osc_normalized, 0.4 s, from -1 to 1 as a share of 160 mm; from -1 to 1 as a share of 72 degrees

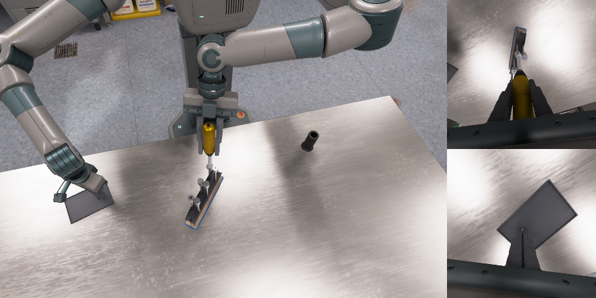R 499 -524 15, 0 0 -100, -59 -81 0, 2. L 557 -144 276, 39 -14 -91, 34 94 0, 33. Camera 922 -217 922, -48 15 -87, 25 97 3

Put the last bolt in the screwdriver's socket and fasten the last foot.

[0.000, 0.000, 0.000, 0.000, 0.000, 0.000, 1.00, 0.000, -0.015, 0.000, 0.000, 0.000, 0.000, 0.99]
